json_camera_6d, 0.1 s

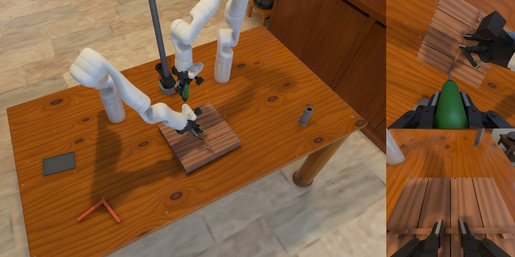R 23 -3 1355, 55 18 82, 50 71 -50, 28. L -41 -182 1302, -1 59 81, -55 67 -50, 37. Camera 1966, 1 -58 -82
{"right": {"position": [0.023, -0.003, 1.355], "rotation": [0.669, -0.682, -0.297, 0.502, 0.708, -0.497], "gripper": 0.028}, "left": {"position": [-0.041, -0.182, 1.302], "rotation": [0.836, 0.449, -0.314, -0.548, 0.671, -0.499], "gripper": 0.037}}

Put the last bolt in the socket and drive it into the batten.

{"right": {"position": [0.022, 0.002, 1.363], "rotation": [0.668, -0.682, -0.298, 0.501, 0.708, -0.498], "gripper": 0.028}, "left": {"position": [-0.040, -0.180, 1.301], "rotation": [0.837, 0.449, -0.314, -0.548, 0.672, -0.499], "gripper": 0.000}}
